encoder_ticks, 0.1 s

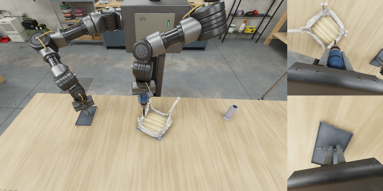R joints 80 58 -108 104 -65 -12 100, 437 -411 17, 0 0 -100, -57 82 0, 11. L joints 108 -9 -113 93 -63 16 20, 460 -47 181, -1 -1 -100, 15 -99 1, 35. Torso joints 729. Base. Camera 910 -15 713, -67 -5 -74, -5 100 -2
2955,2703,814,3235,1314,1912,3191,11,3272,1950,763,3102,1330,2235,2279,35,729,0,0,2048

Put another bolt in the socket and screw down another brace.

2968,2700,820,3241,1297,1920,3202,11,3267,1949,760,3100,1332,2232,2277,0,729,0,0,2048
